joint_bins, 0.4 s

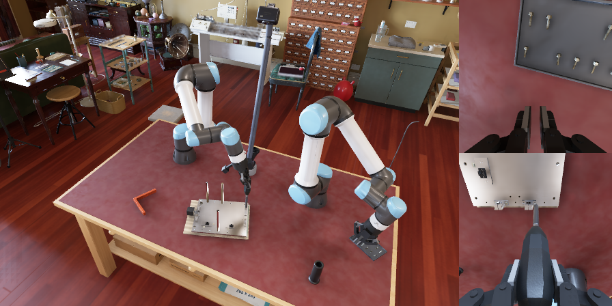R joints 43 9 102 119 72 -65, 329 118 232, -11 32 -94, -94 -34 -1, 32. L joints -70 -2 131 113 86 -94, 309 673 78, -3 -27 -96, 39 88 -26, 10. Camera 1371 488 1252, -72 -33 -61, -42 91 2

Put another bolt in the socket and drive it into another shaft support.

128 128 128 128 128 128 66 120 136 141 188 137 94 30
